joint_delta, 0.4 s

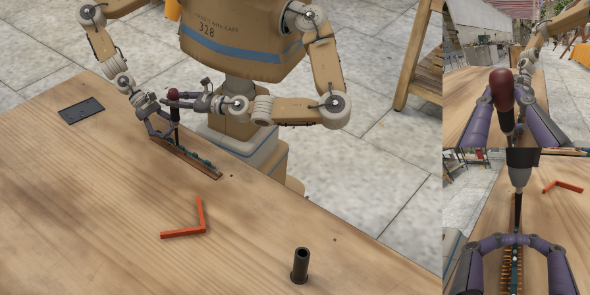R joints 75 40 -114 104 -4 7 151, 371 -39 56, 12 86 -50, 99 -14 0, 0, tips 0 -7 129, 0 4 130. L joints 57 43 -81 116 -8 8 149, 358 -20 221, 13 -99 -9, -99 -13 0, 11, tips 0 -8 150, 0 -36 157. Torso joints 453. Base. Camera 1352 844 1178, -61 -42 -67, -56 83 -1

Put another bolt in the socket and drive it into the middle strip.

Rt500502499i500496498 L497500499498500502501489t508451460i492561483
